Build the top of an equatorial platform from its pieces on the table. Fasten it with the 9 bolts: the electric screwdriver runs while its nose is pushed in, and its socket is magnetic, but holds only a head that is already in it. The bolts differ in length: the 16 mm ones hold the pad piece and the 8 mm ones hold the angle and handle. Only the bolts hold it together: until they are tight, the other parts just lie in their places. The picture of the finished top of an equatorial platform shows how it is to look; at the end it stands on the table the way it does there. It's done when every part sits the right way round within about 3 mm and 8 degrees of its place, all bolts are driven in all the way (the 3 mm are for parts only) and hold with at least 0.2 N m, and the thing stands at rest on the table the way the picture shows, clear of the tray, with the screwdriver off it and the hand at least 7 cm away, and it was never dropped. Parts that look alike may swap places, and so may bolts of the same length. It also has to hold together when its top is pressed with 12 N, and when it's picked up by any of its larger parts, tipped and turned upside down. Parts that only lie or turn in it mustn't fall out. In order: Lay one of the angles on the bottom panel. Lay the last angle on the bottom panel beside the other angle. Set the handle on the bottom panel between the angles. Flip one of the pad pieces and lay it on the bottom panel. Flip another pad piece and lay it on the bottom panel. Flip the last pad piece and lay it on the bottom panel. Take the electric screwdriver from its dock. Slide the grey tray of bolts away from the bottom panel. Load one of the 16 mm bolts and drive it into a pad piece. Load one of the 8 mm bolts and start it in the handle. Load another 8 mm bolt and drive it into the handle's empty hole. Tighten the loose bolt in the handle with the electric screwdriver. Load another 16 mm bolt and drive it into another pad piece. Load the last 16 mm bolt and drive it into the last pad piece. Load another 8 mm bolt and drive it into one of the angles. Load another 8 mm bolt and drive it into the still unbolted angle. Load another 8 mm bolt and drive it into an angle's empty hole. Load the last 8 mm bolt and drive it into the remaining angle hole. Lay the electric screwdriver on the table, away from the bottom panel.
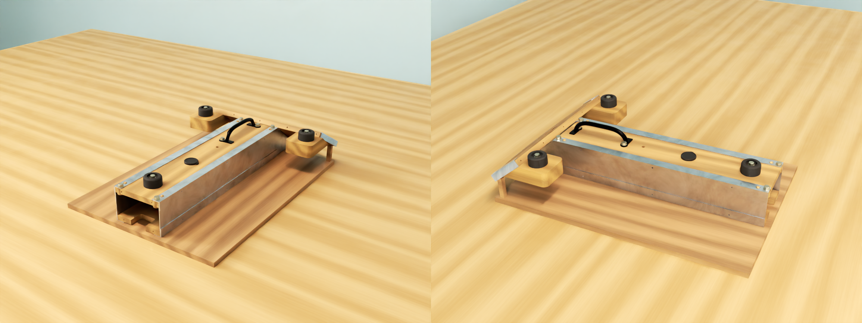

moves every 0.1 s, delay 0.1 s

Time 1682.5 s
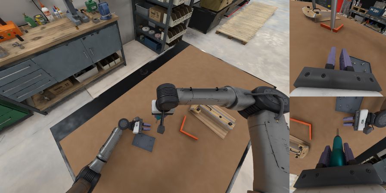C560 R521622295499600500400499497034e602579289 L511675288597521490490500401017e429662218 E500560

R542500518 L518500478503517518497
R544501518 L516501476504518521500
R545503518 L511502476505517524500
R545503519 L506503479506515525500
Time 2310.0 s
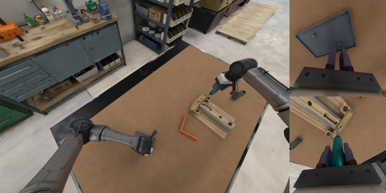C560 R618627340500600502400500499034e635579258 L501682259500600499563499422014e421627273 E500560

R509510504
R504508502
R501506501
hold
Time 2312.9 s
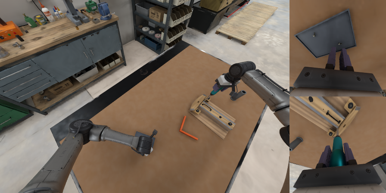C560 R622633341500600502400500498034e633581259 L501683259500600499563499422014e421627273 E500560

hold
hold
hold
hold
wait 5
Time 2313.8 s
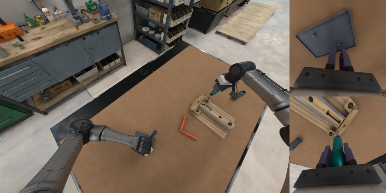C560 R622633341500600502400500498034e633581259 L501683259500600499563499422014e421627273 E500560

hold
hold
hold
hold
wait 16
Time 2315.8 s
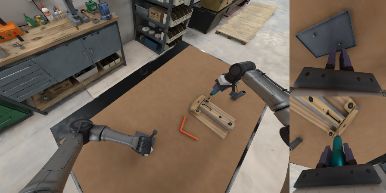C560 R622633341500600502400500499034e633581259 L501683259500600499563499422014e421627273 E500560

hold
hold
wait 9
R500500500
R501502499
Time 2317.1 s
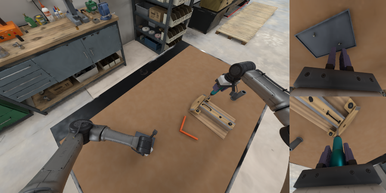C560 R622633341500600502400500499034e633581259 L501683259500600499563499422014e421627273 E500560

R501504498
R500504499
R499504500
R499503500
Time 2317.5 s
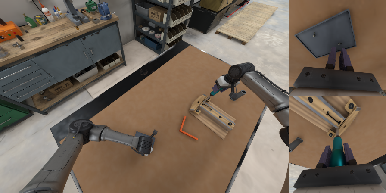C560 R622634341500600502400500498034e634581258 L501683259500600499563499422014e421627273 E500560

R500502500
hold
hold
R500499500
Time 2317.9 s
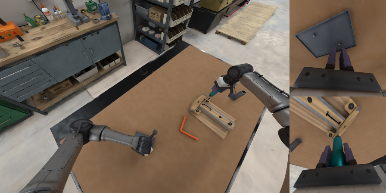C560 R622636341500600502400500498034e634582258 L501683259500600499563499422014e421627273 E500560

hold
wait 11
R501501500
R501503500
hold
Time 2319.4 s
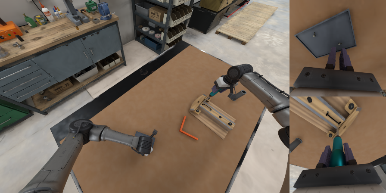C560 R622636341500600502400500499034e634582258 L501683259500600499563499422014e421627273 E500560

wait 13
R500502500
R500504500
R500505500
R500502500
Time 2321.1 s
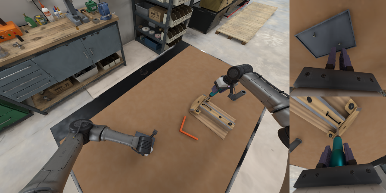C560 R622637341500600502400500499034e633582258 L501683259500600499563499422014e421627273 E500560

R499500499
R500500499
R500501499
R501502499
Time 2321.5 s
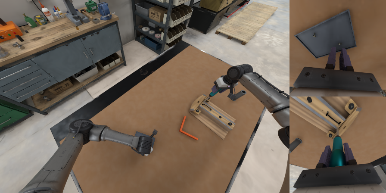C560 R622636341500600502400500498034e634582258 L501683259500600499563499422014e421627273 E500560

R501503499
R500504500
R500505500
hold
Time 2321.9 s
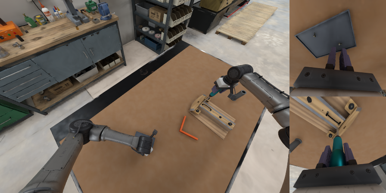C560 R622637341500600503400500499034e634582258 L501683259500600499563499422014e421627273 E500560

hold
R500504499
hold
hold
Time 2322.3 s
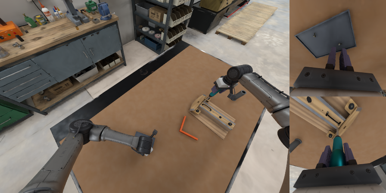C560 R622637341500600502400500499034e633583258 L501683259500600499563499422014e421627273 E500560

R500504499
hold
R500505499
hold
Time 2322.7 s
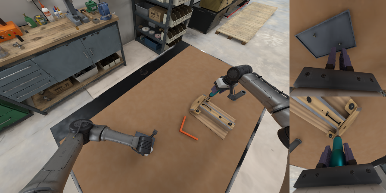C560 R622637341500600502400500498034e633583258 L501683259500600499563499422014e421627272 E500560

hold
hold
hold
R499505499
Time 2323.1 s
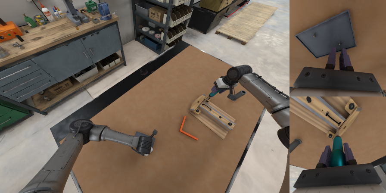C560 R622637341500600503400500498034e633583258 L501683259500600499563499422014e421627272 E500560

hold
R499504499500500500500
hold
hold
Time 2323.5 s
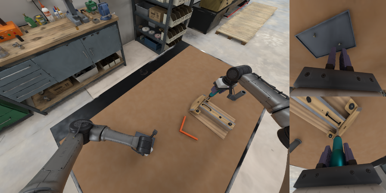C560 R622638341500600503400500499034e633583258 L501683259500600499563499422014e421627272 E500560

R499505499
hold
R500504499
hold
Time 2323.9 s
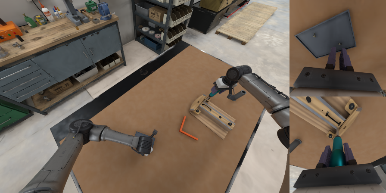C560 R622638341500600503400500499034e633583258 L501683259500600499563499422014e421627273 E500560

hold
hold
hold
hold
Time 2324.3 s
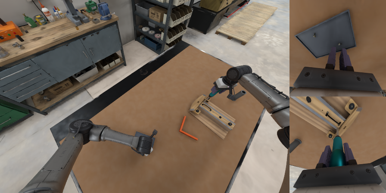C560 R622638341500600503400500499034e633583258 L501683259500600499563499422014e421627273 E500560

hold
hold
hold
hold
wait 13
